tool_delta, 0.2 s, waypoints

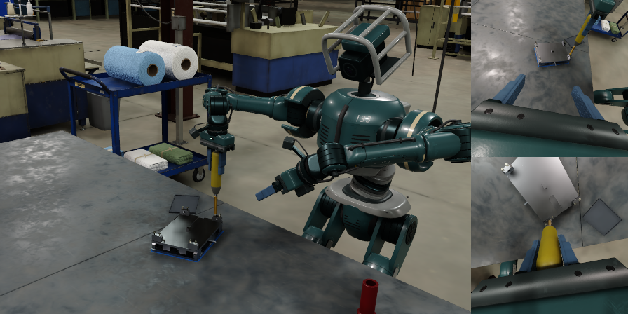R -42 591 1505, -1 100 0, -73 -1 69, 34. L 115 520 1183, -57 63 53, 69 0 73, 90. Base. Camera 816, 1 34 94, 100 -3 0

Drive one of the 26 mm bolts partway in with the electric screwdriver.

R500500502500500500466 L500500500500500500500
